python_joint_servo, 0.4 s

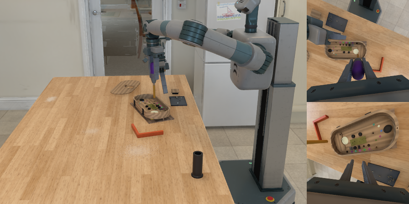R joints 96 31 -97 111 -73 65 76, 512 -17 862, -16 37 -92, -5 -93 -37, 33. L joints 118 29 -106 100 -65 84 -84, 580 117 995, -3 -1 -100, -50 87 0, 34. Torso joints 587. Base. Camera 646 1947 1562, -3 -93 -36, -100 4 -1
right.servo_j([1.667, 0.548, -1.701, 1.935, -1.276, 1.135, 1.329])
right.gripper.move(0.033)
left.servo_j([2.054, 0.501, -1.849, 1.744, -1.132, 1.467, -1.460])
left.gripper.move(0.034)
torso.move(0.587)
base.move(0.000, 0.000, 0.000)

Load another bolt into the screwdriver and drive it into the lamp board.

right.servo_j([1.713, 0.528, -1.769, 2.159, -1.472, 1.285, 0.779])
right.gripper.move(0.016)
left.servo_j([2.054, 0.500, -1.849, 1.745, -1.133, 1.466, -1.459])
left.gripper.move(0.024)
torso.move(0.588)
